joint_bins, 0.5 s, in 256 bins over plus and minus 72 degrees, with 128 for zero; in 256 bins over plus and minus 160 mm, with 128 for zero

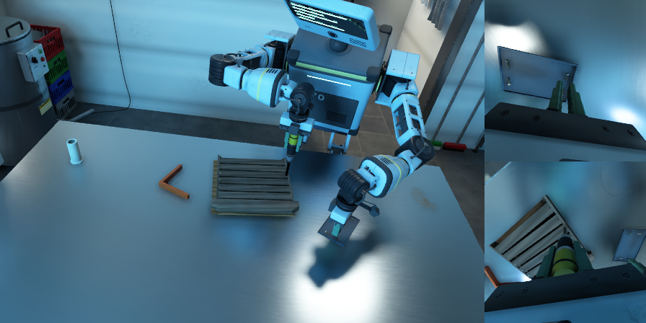R joints 126 23 -91 111 96 -90 87, 428 -50 177, 0 -1 -100, 0 100 -1, 32. L joints 98 22 -69 65 67 -93 -66, 627 180 38, 0 0 -100, 97 -25 0, 11. Torso joints 377. Base. Camera 1493 109 937, -74 -24 -63, -36 93 7

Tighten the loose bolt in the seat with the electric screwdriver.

130 128 130 127 130 126 124 34 128 128 128 128 128 128 128 25 128 128 128 128
